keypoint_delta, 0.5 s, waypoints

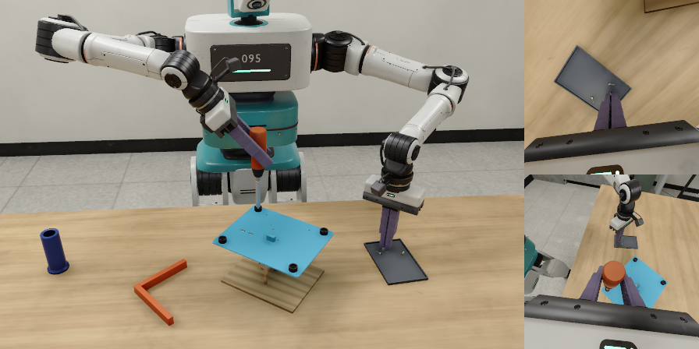R 6 489 938, 64 77 6, 9 0 -100, 37. L 302 728 937, 0 100 0, -84 0 54, 2. Base. Camera 1503, 0 50 87, 100 0 0

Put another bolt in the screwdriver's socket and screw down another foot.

R501507499501501491499500508 L503468503488499497479500501 B500500500
